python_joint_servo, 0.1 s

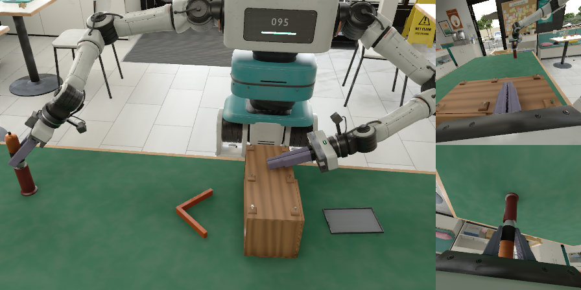R joints 34 81 -52 85 -144 68 -86, 429 -733 128, 19 -68 -71, 97 26 1, 33. L joints 43 54 -77 110 -43 22 -87, 401 3 152, 16 -94 -29, -99 -17 -1, 2. Torso joints 388. Base. Camera 1275 -68 813, -82 -8 -57, -10 99 1
right.servo_j([0.596, 1.418, -0.912, 1.478, -2.517, 1.181, -1.494])
right.gripper.move(0.033)
left.servo_j([0.758, 0.938, -1.341, 1.915, -0.758, 0.391, -1.522])
left.gripper.move(0.002)
torso.move(0.388)
base.move(0.000, 0.000, 0.000)

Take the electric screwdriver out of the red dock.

right.servo_j([0.599, 1.415, -0.911, 1.474, -2.514, 1.187, -1.502])
right.gripper.move(0.023)
left.servo_j([0.776, 0.937, -1.373, 1.907, -0.782, 0.382, -1.497])
left.gripper.move(0.006)
